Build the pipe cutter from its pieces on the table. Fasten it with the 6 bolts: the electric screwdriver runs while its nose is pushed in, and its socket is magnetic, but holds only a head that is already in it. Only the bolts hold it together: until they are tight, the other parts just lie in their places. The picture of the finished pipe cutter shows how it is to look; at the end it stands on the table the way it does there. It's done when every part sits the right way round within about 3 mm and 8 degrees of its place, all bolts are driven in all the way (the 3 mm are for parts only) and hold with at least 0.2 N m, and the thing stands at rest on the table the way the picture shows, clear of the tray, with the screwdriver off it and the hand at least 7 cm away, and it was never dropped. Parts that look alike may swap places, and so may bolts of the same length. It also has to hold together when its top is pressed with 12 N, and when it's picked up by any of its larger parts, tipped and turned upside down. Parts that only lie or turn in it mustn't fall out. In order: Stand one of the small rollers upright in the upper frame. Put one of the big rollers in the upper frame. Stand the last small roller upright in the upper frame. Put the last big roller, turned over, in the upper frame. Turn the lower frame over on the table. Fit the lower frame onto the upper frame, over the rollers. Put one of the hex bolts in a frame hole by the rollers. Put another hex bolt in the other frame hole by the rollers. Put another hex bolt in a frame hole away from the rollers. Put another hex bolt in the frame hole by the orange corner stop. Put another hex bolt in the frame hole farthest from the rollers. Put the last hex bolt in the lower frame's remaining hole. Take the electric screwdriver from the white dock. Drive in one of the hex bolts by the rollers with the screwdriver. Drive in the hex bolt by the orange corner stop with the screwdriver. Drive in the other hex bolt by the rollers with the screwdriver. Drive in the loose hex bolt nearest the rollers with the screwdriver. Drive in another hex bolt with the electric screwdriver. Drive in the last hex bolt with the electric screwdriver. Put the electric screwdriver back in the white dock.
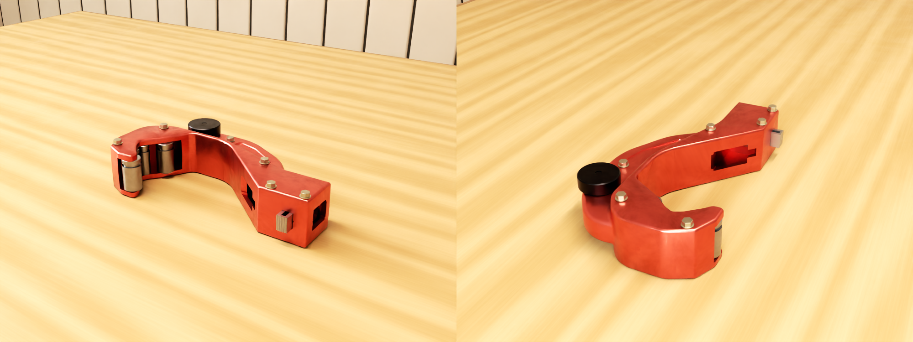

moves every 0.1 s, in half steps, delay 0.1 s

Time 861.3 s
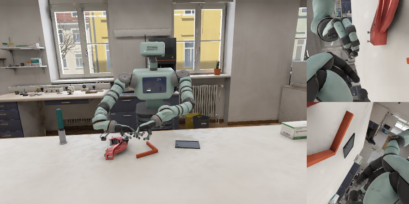C513 R472598477569537437567502574006t515526590i515553591m505536562e413576557 L484598468477568431597518486007t515475591i515446592m505464562e561572551

B500565500
B500563500
B500558501
B500552501
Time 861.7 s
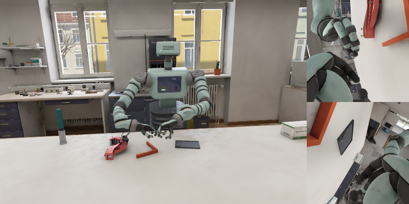C513 R501598479568537437567502574006t515526590i515553591m505536562e441576559 L513598470477568431597519486007t515475591i515446592m505464562e590571553

B500545500
B500536500
B500527500
B500517500
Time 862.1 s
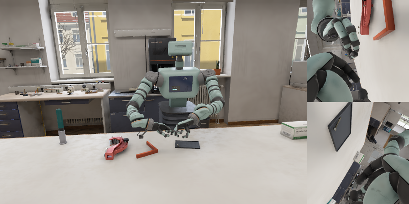C513 R522598480568537437567502574006t515526590i515553591m505536562e462576560 L534598471477568431597519486007t515475591i515446592m505464562e610571554

B500508500
hold
hold
hold
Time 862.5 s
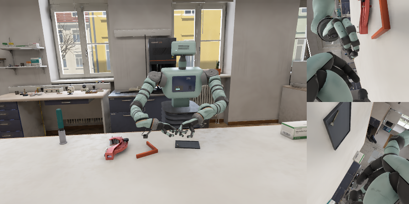C513 R526598480569537437567502574006t515526590i515553591m505536562e466576560 L538598471477568431597519486007t515475591i515446592m505464562e614571554

hold
hold
hold
hold
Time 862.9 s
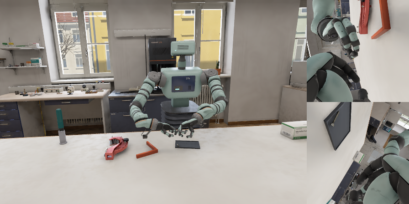C513 R526598480569537437567502574006t515526590i515553591m505536562e466576560 L538598471477568431597518486007t515475591i515446592m505464562e614571554

hold
hold
hold
hold
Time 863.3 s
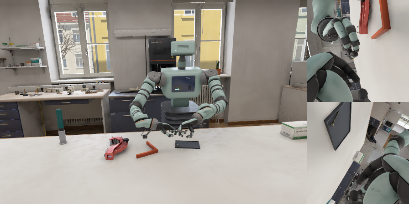C513 R526598480569537437567501574006t515526590i515553591m505536562e466576560 L537598471477568431597518486007t515475591i515446592m505464562e614571554

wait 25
R502496504502500502500t500502500i500497500 L507496507502498500500
R505500508507502507500t500503499i500497499 L526492521506490499500
R507502511511502513500t500508497i501493497m500500498 L548488535510482499500
R512504515516504516500t501512495i502490495m500500497 L565484546516474496500
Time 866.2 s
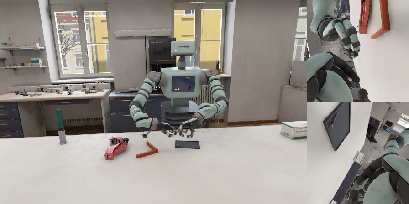C513 R526598481567540438567501574004t515527590i515551591m505536562e466576560 L540597473480570431598518490007t515475591i515446592m505464562e618573555

R514504517518504518500 L576482551520470496500
R514506517518504520500t500496503i499504503m500500499 L582484552520468498500e556530533
R512506515520504522500m500500502 L584484554520468498500
R512508515520504522500i499505503 L584484554520468500500
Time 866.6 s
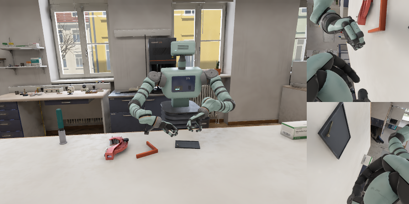C513 R528601484559556442569501572000t515535587i516545589m505536559e464574559 L556594483495578438598516513007t515475591i515446592m505464562e631579561

R510508515520504520500 L584482552520468502500
R512508515520502520500m500500502 L584484552520468502500
R512508517520502520500 L582486554520468502500
R512506517522504520500 L580486554521466504500e544506534
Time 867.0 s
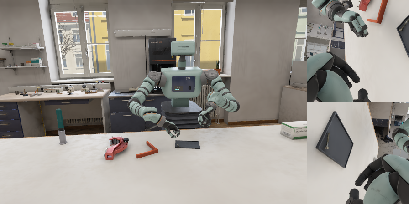C513 R530604487547573451571501570002t515529590i515550592m505536561e464569556 L574592495508587451591514538007t515475591i515446592m505464562e643582568

R512506515522504520500 L582486552521466506500
R512508515520504520500 L582484552521468506500
R510510515520504520500 L582484552521468506500
R509508513522504518500 L580486552519468508500
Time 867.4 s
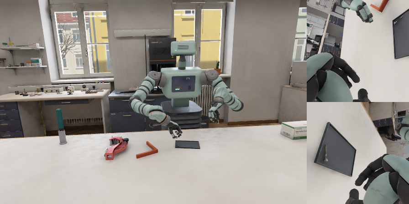C513 R532607490534586462573501568002t515529591i515550592m506536562e467565552 L592589507514593466579510561007t515475591i515446592m505464562e654583577

R511508513522504518500 L580486554517468510500e551490545
R512510515522504520500 L580484556517468510500
R512512517522504520500 L582482556519468510500
R514510515522504518500 L582482556517468512500e556472561
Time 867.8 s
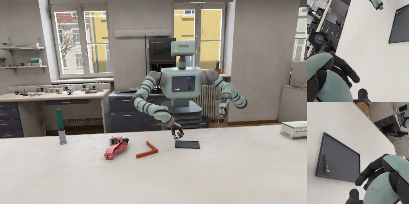C513 R534610493520595477575500566002t515529591i515550592m506536562e472562547 L609587519513597482561507579007t515475591i515446592m505464562e666580587

R514510515520504518500 L582484556516468514500
R511512513520504518500 L580484554513470513500
R509512513518504514500 L569486549511472511500e537476565
R507506509513502511500 L552490535509478509500
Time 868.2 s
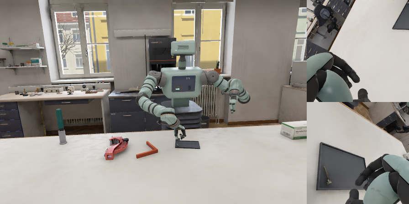C513 R536613496506600493577500563002t515529591i515550592m506536562e480559544 L627583531505600495540503591007t515475591i515446592m505464562e679574602

R503504506509500507500 L530492521507486505500
L513494511504494502500
hold
hold
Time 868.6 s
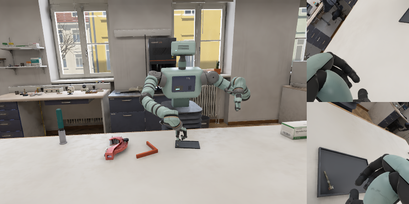C513 R537615497500600500578500563002t515529591i515550592m506536562e485559542 L635582536500600500530500595007t515475591i515446592m505464562e682571610

hold
hold
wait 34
R495504513
R487516527
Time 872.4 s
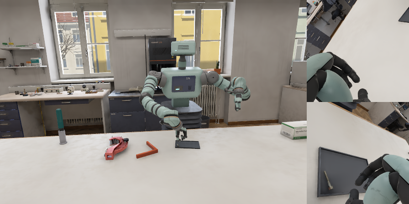C513 R537615498500600499578500563002t515529591i515550592m506536562e485559542 L635582536501600500530500595007t515475591i515446592m505464562e682571610

R479530534
R479542534
R484540524
R493528511
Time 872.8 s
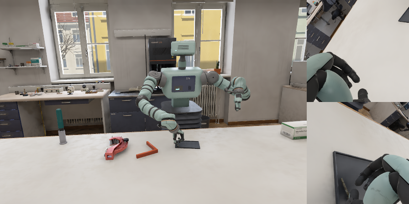C513 R533623504500600499578500563002t515529591i515550592m506536562e478563546 L635582536501600500530500595007t515475591i515446592m505464562e682571610

R498516504
R500506502
R500500502
hold
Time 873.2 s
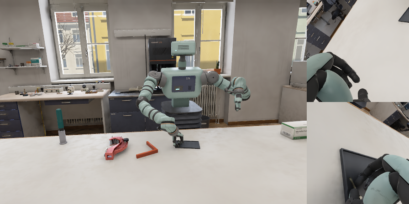C513 R533626505500600499578500563002t515529590i515550592m506536562e479566547 L635582536501600500530500595007t515475591i515446592m505464562e682571610

hold
Rt500501500i500499500
Rt500504498i500497498m500501499
Rt501505498i501495498m500500497
Rt501506497i501495497
Ri501496498m500500497
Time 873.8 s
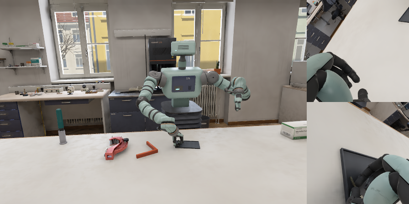C513 R533626505500600499578500563000t515532589i516547590m506536561e479566547 L635582536501600500530500595007t515475591i515446592m505464562e682571610

Rt500503499i500497499m500500497
hold
Rt500503499m500500497
Rt500504499i501496499
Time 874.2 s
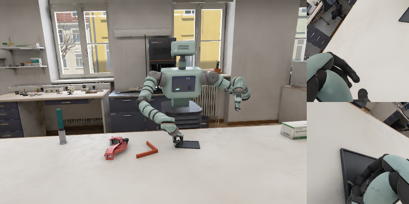C513 R533626505500600499578500563000t515534589i516546590m506536557e479566547 L635582536501600500530500595007t515475591i515446592m505464562e682571610

Rm500500497
Rt500504498
Rt500505498i500495498m500500498
Rm500501498
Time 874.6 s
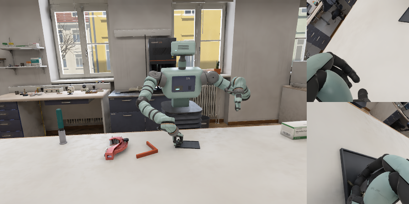C513 R533626505500600499578500563000t515534589i516546591m506536554e479566547 L635582536501600500530500595007t515475591i515446592m505464562e682571610

Ri501495497
Rm500501499
Rt501504498
R500494502t500503499i500496498
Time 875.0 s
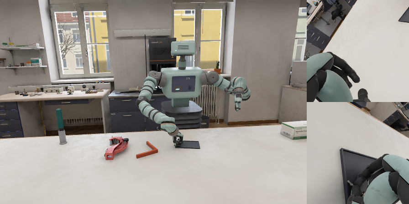C513 R533626505500600499578500563000t515534590i516546591m506537553e479566547 L635582536501600500530500595007t515475591i515446592m505464562e682571610

R500488502t500502499i500497498
R498484502m500500501
R498480502t500502499i500498499
R498482502m500500502
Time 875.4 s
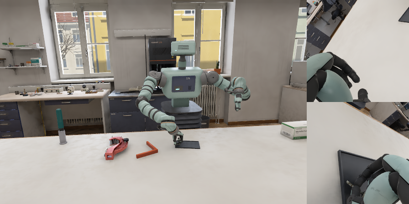C513 R533624505500600499578500563000t515534590i516546591m506538553e478565547 L635582536501600500530500595007t515475591i515446592m505464562e682571610

R498484502t500501499m500500502
hold
Rm500500502
hold
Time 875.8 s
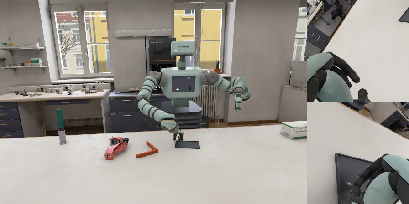C513 R533622505500600499578500563000t515534590i516546591m506537555e477564547 L635582536501600500530500595007t515475591i515446592m505464562e682571610

R500496502
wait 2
Rm500499501
hold
Rt500502500
R492498505
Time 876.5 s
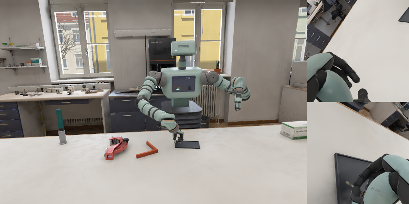C513 R533622505500600499578500563000t515534590i516546591m506537557e477564547 L635582536501600500530500595007t515475591i515446592m505464562e682571610

R474496517e475494507
R453496529
R432494539
R420494542
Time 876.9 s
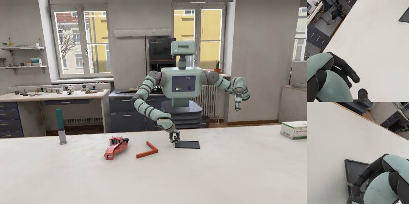C513 R526622509500600499578501563000t515534590i516546591m506536557e471563549 L635582536501600500530500595007t515475591i515446592m505464562e682571610

R424500542
R437508535502500502500
R466516520
R489522507
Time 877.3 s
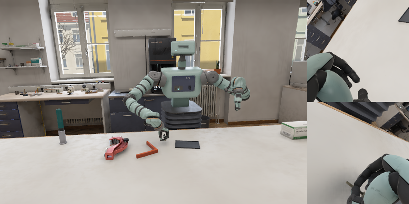C513 R512623517500600499578501563000t515534590i516546591m506536557e456563557 L634582536501600500530500595007t515475591i515446592m505464562e682571610

R498518502
R500510500
hold
hold
